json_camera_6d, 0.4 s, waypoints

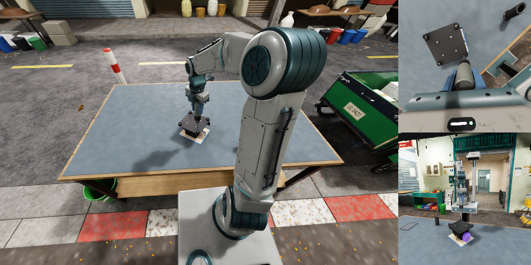R -9 -116 683, 0 62 78, 74 52 -42, 36. Base. Camera 758, 0 -62 -78
{"arm": {"position": [-0.009, -0.116, 0.683], "rotation": [0.671, -0.583, 0.459, 0.741, 0.524, -0.419], "gripper": 0.036}, "base": [0.000, 0.000, 0.000]}

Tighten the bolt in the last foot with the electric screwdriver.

{"arm": {"position": [-0.008, -0.113, 0.682], "rotation": [0.670, -0.583, 0.459, 0.742, 0.525, -0.416], "gripper": 0.026}, "base": [0.000, 0.000, 0.000]}
